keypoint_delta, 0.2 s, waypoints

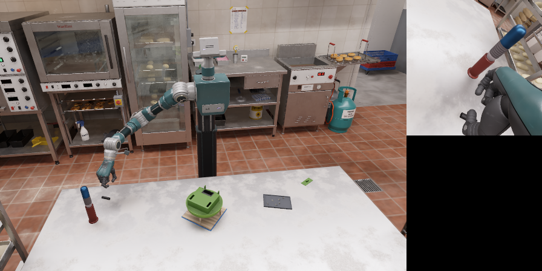R -525 962 1152, 4 100 -4, -33 -3 -94, 16, tips 17 25 107, 17 69 108, 7 43 74, -10 40 66, -21 39 59. Base. Camera 1069, -1 50 87, 100 2 0

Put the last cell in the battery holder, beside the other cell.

R451517509492500500497501508t500500500i500500500m500500500r500500499l500500500 B500500500
